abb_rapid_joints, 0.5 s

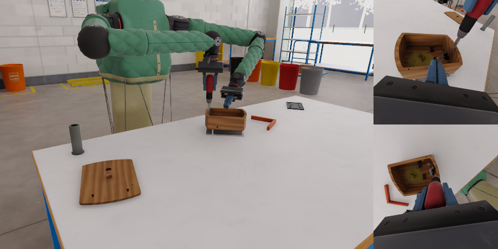R joints 86 23 -90 115 -95 90 -49, 610 82 205, 0 -1 -100, -63 -77 1, 35. L joints 73 71 -105 128 -130 7 15, 611 192 105, 44 -77 -46, -87 -50 0, 2. Torso joints 673. Camera 1578 -705 477, -78 53 -34, 56 83 1
T_ROB_R: MoveAbsJ [85.6,23.1,-90.4,115.0,-95.1,90.1,-48.7], vmax, fine, tool0;
T_ROB_R: g_MoveTo 35.4;
T_ROB_L: MoveAbsJ [72.8,71.2,-104.7,128.2,-129.6,7.3,15.5], vmax, fine, tool0;
T_ROB_L: g_MoveTo 1.8;
Set_torso [673.3];

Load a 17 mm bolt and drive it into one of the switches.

T_ROB_R: MoveAbsJ [86.4,23.0,-89.4,115.1,-93.9,90.7,-48.5], vmax, fine, tool0;
T_ROB_R: g_MoveTo 0.9;
T_ROB_L: MoveAbsJ [72.8,71.2,-104.7,128.2,-129.5,7.6,15.5], vmax, fine, tool0;
T_ROB_L: g_MoveTo 0.2;
